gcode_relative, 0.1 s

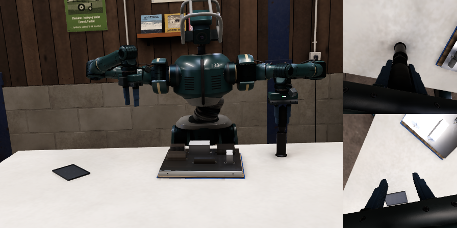R 389 -300 1017, 0 0 -100, 69 72 0, 54. L 364 325 914, 0 0 -100, 1 -100 0, 33. Base. Camera 1827 -12 1279, -97 -8 -21, -8 100 -5

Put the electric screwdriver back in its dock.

T2 G91 G1 X-0.3 Y-0.4 Z-2.4 A0.0 B0.0 C0.0 S15.1
